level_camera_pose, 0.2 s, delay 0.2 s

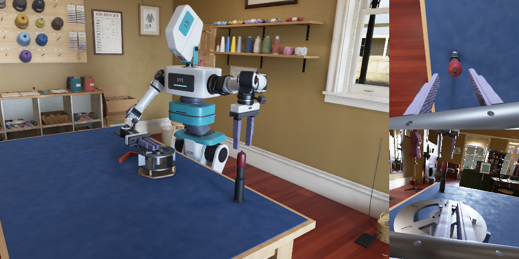R -188 492 1479, 69 8 -71, -72 0 -70, 11. L 201 375 1194, 0 100 0, -73 0 -68, 66. Base. Camera 622, 1 26 97, 100 -3 0
R453623620569508429428500430011 L550594549500600500427500432066 B500500500

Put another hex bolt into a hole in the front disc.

R453624620569508429428500430026
